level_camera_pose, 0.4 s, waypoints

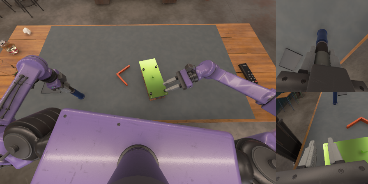R 160 518 232, -85 49 -21, -24 0 97, 30. L -421 551 242, -1 100 0, 37 0 -93, 33. Base. Camera 715, 0 93 36, 100 0 0
R540629308415549479476500597030 L395638311499600500537500407033 B500500500

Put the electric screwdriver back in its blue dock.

L395638311499600500537500407060
